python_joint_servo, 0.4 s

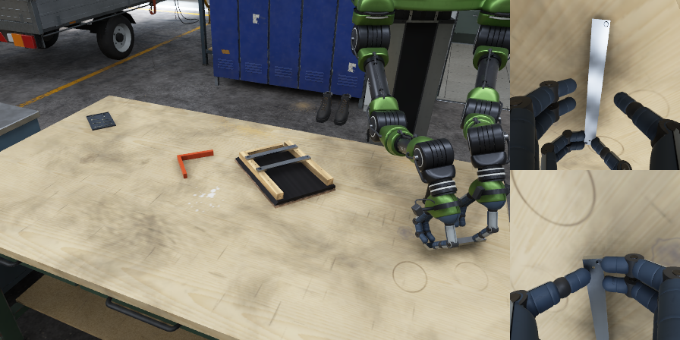R joints -5 53 58 10 -66 158, 828 -150 34, 12 -6 -99, -91 -41 -8, 10, tips 0 -13 129, 12 14 130, -12 14 131. L joints -22 60 49 -21 -76 -132, 785 -48 59, 3 -17 -99, 92 39 -4, 42, tips 0 30 145, 12 -29 147, -12 -29 146. Torso joints 380. Base. Camera 1652 -552 764, -85 -5 -53, -6 100 0
right.servo_j([-0.086, 0.924, 1.012, 0.171, -1.160, 2.765])
right.gripper.move(0.010)
right.move_thumb(0.000, -0.013, 0.129)
right.move_index(0.012, 0.014, 0.130)
right.move_middle(-0.012, 0.014, 0.131)
left.servo_j([-0.391, 1.050, 0.854, -0.371, -1.325, -2.299])
left.gripper.move(0.042)
left.move_thumb(0.000, 0.030, 0.145)
left.move_index(0.012, -0.029, 0.147)
left.move_middle(-0.012, -0.029, 0.146)
torso.move(0.380)
base.move(0.000, 0.000, 0.000)

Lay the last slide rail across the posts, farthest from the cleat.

right.servo_j([-0.087, 0.925, 1.018, 0.167, -1.165, 2.767])
right.gripper.move(0.000)
right.move_thumb(0.000, -0.004, 0.124)
right.move_index(0.012, 0.008, 0.127)
right.move_middle(-0.012, 0.007, 0.127)
left.move_index(0.012, -0.029, 0.146)
